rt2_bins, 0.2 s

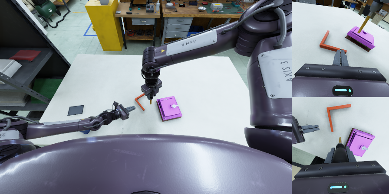R 434 -35 222, -6 -5 -100, 57 -82 1, 34. L 416 96 75, 52 -74 -43, -74 -64 21, 2. Base. Head 0 60. Camera 123 2 756, 50 0 -87, 0 -100 0

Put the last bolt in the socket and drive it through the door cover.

0 128 128 128 128 128 128 255 127 95 130 123 101 121 255 128 128 128 128 128
